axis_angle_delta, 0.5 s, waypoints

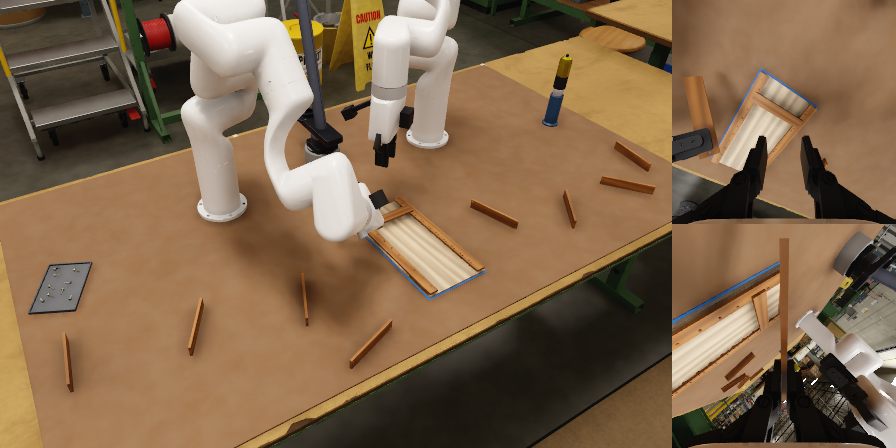R 395 -93 137, -54 69 -48, -73 -11 67, 5. L 302 0 189, 0 0 -100, -57 82 0, 36. Camera 1214 -668 900, -67 39 -64, 51 86 -1

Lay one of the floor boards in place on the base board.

right position: -1.5 5.2 0.7; rotation: -0.02 0.96 -0.27 44.2; gripper: 0.0
left position: 0.1 0.0 0.1; rotation: -0.88 -0.46 -0.08 0.4
